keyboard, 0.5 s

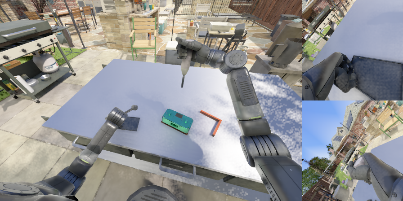R 87 160 459, -98 -9 -15, -15 -2 99, 0, tips 37 65 102, 19 34 73, 6 33 73, -9 28 70, -21 27 69. L -213 598 392, -1 100 0, 63 1 -78, 8, tips 17 -31 106, 18 -63 108, 7 -43 74, -10 -40 66, -21 -39 59. Base. Head 14 41. Camera 598, -1 71 71, 100 2 0

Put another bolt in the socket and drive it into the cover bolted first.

R> thumb 1 -1 1 L> f1 x7 thumb 0 -6 -1 index 0 5 0
